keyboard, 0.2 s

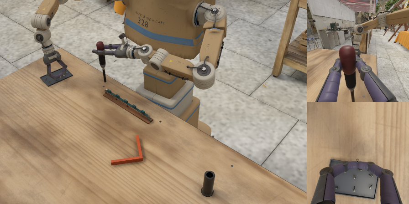R -504 1148 1470, 24 94 -25, -68 -2 -73, 0, tips 0 -8 129, 0 6 130. L -250 907 1388, -89 11 43, 43 -3 90, 18, tips 0 -6 151, 0 -40 157. Base. Camera 1178, -1 67 74, 100 1 0

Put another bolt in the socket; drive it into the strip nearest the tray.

R> d39 r8 s15 k10 l10 thumb 0 1 0 L> x15
